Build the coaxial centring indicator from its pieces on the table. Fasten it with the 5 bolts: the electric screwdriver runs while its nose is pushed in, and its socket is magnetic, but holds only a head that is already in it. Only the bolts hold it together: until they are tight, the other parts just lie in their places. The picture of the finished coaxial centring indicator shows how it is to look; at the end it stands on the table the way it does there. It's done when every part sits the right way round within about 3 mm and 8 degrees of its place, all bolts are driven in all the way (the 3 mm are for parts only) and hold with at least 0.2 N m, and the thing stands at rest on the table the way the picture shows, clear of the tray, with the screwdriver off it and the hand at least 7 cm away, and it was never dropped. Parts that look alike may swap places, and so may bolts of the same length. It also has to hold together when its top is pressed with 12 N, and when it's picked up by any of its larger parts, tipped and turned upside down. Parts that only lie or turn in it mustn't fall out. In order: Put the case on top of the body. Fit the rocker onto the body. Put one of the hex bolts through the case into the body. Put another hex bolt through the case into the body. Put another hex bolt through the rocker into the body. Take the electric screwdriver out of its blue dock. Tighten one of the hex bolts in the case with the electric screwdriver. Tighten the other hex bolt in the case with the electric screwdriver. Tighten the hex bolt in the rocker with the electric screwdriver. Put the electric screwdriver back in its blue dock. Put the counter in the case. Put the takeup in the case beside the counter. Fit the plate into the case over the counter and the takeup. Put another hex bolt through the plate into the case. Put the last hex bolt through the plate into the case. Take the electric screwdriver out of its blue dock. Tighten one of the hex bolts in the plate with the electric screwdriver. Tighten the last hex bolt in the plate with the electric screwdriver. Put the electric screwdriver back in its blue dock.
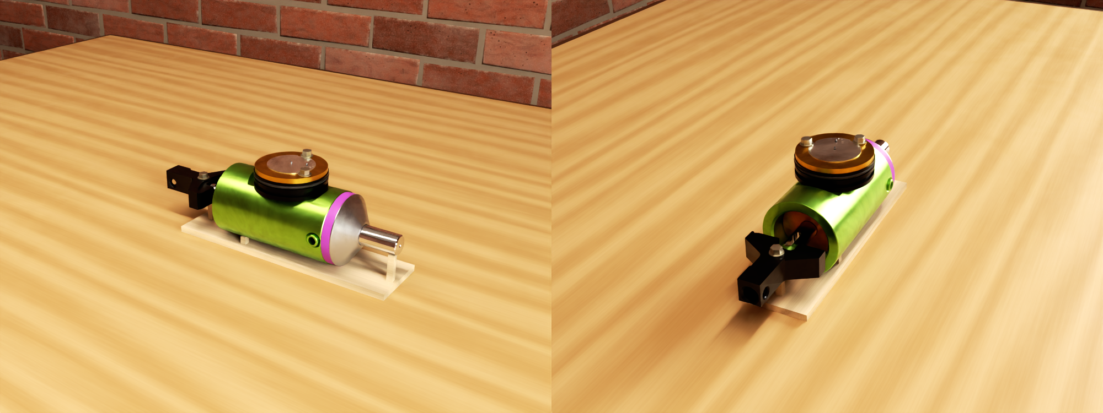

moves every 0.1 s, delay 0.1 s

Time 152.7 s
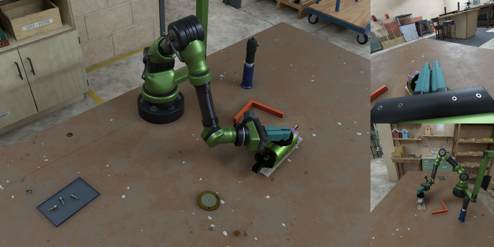C541 R577691460599508513513502401007e500613467

hold
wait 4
R500501500
R500503500
R500503500
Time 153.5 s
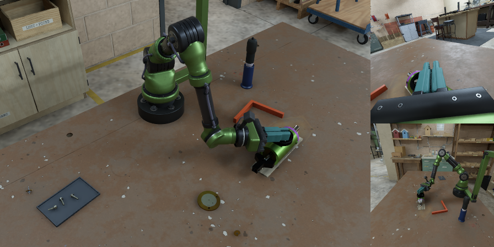C541 R577692460599508513513502401007e500614466

R500502500
R500502500
R500502500500500500515
R500501500500500500505
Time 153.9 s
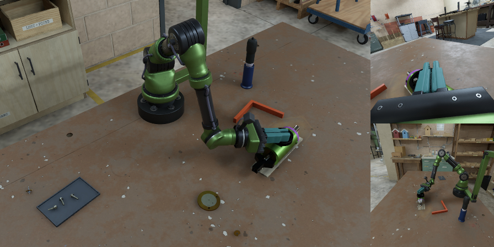C541 R577693460599508513513502401007e500614466

hold
hold
hold
hold
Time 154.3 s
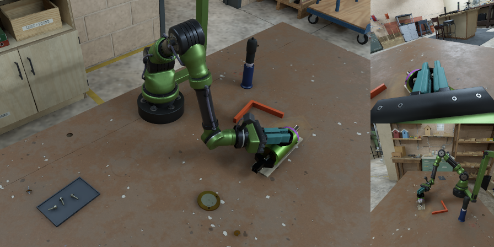C541 R577693460599508513513502401012e500614465

hold
hold
hold
hold
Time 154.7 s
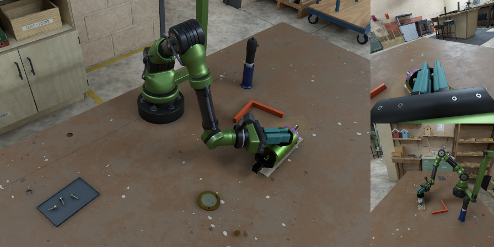C541 R577693460599508513513502401012e500614466

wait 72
R500496500
R500488500
R495482497498500501507
R484479492494499504500
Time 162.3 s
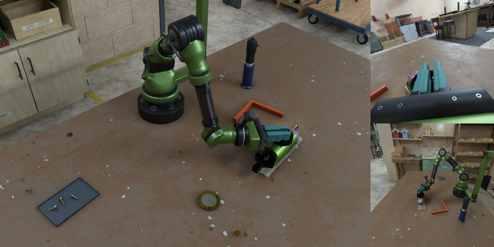C541 R576689459599508513513501401012e499611469

R471481486490498507500
R460487481486496509500
R453493477483495511500
R450497476481493512500
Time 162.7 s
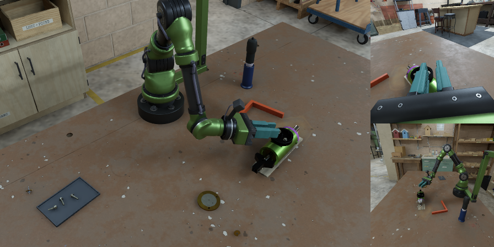C541 R560683452596524514518484403019e490601478

R450500476481492513500
R451504473481491513500
R451507471482490513500
R451510472482488513500
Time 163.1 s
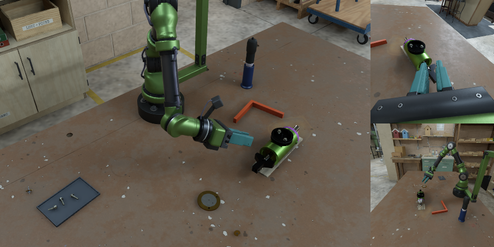C541 R539684441588545516535463414019e484598481

R450511474482487513500
R449510476483486513500
R448509478484485513500
R446508481485484513500
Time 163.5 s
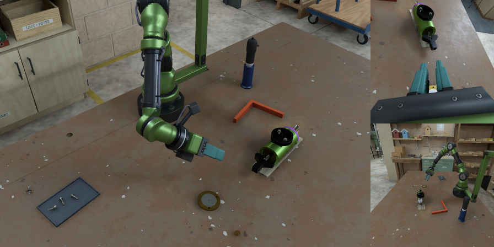C541 R517688431573566519559453434019e479599478

R445508485486483512500
R443507488487483512500
R442506490488482512500
R442506492489481512500
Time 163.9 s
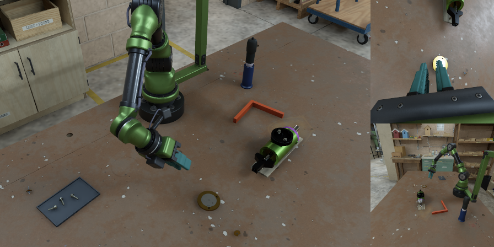C541 R493691425555581521581455462019e475600476

R442507494490481513500
R442507496491480513500
R441507497492480512500
R440507499494480511500
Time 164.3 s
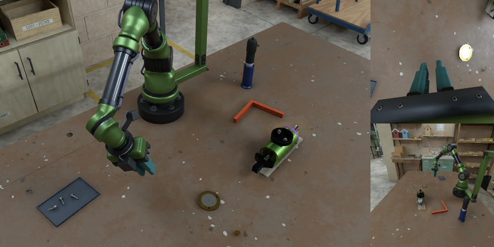C541 R468694424533592522594468493019e470602475

R441507500495480511500
R443508501496480511500
R443509500497481511500
R443510498498481511500
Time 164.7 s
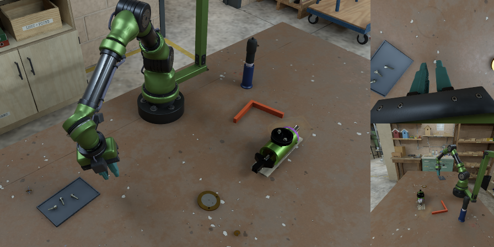C541 R443697424511597523596484523019e465604473

R444511497499482510500e493513487
R445512496500483509500
R449515496501485508500e495519482
R454519497501488508500
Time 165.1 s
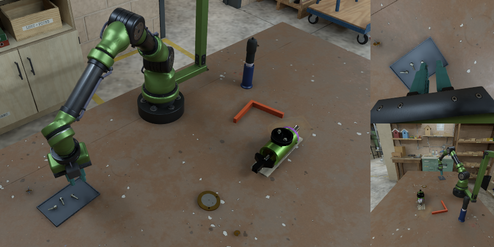C541 R420702423493597523589496546019e462611467

R467520497501490506500
R481517498
R493512498500498501500
R499507498
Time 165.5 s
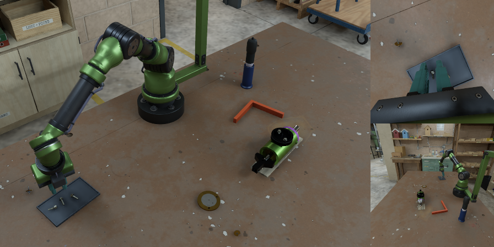C541 R410709422486596524584499554019e459616462

hold
R501501499
hold
hold
hold
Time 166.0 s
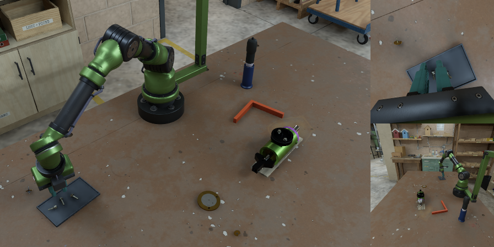C541 R410710421485596523584500554019e459617462

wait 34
R500500500500500500496
R499504500
R498509499e503506494
R499511499
R500510499e504507494
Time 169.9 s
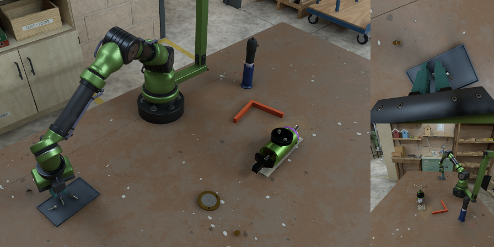C541 R410713421485596523584500554015e460619460

R500508499
R500506500
R500504500
R500503500
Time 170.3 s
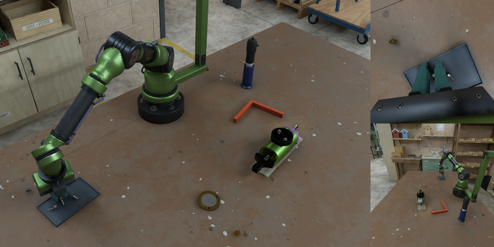C541 R410716421485596523584500554015e460621459

hold
R500501500500500500485
hold
hold
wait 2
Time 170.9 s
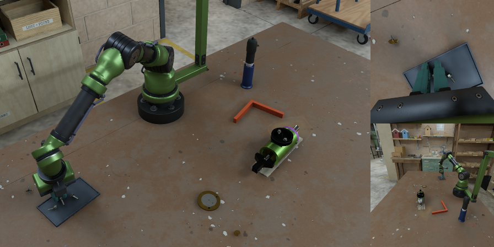C541 R410716421485596523584500554008e460621459

hold
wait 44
R500497500
R500489500
R504478499499501499500
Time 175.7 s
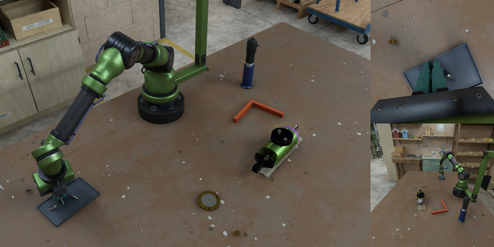C541 R410714421485596523584500554008e460620460

R515470500498505498500
R529468502497510495500
R545474503496516492500
R555482503495520489500
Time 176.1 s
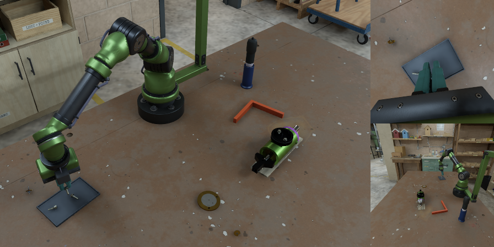C541 R421702421495598520591496542008e465611466

R559488502495522488500
R559490502496524486500
R560490502498526485500
R561491502499527484500
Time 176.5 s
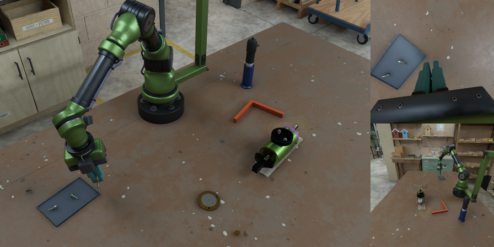C541 R446697422519597511598480509008e470603474

R561494501501527483500
R561495501503527481500
R562495502505526480500
R562494502506526479500
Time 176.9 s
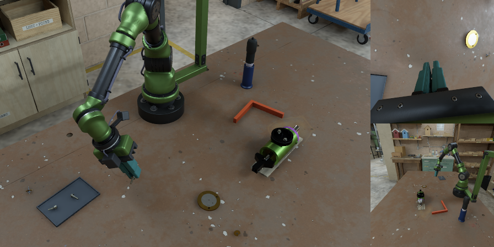C541 R472695423547588501585456471008e474599479

R560494502508525478500
R559493503510524478500
R558493505512523477500
R558493507514522476500
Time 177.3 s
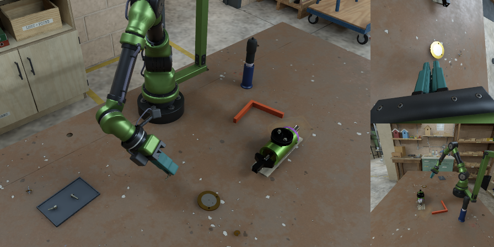C541 R498692424571569491551440438008e476597481

R557493510516520475500e510502497
R557493514517518474500
R555493517518516474500
R554493519519514474500
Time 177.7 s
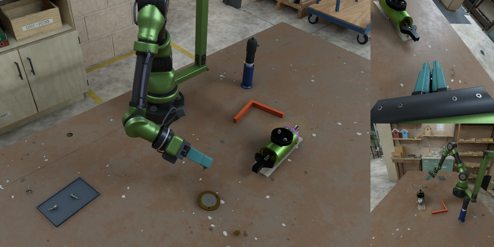C541 R522689429589542483509447415008e480598479

R554495521520511473500
R553497522520509473500
R551500523520506473500
R546505522519504475500
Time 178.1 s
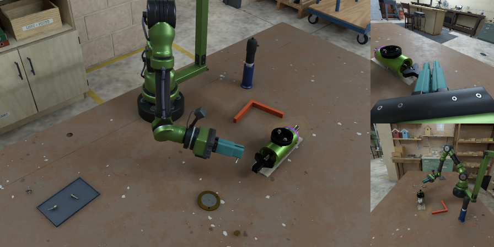C541 R545687438597510478481477405008e486606470

R540512519516502478500
R531516514512501484500
R517515509507500491500
R506511504502500496500
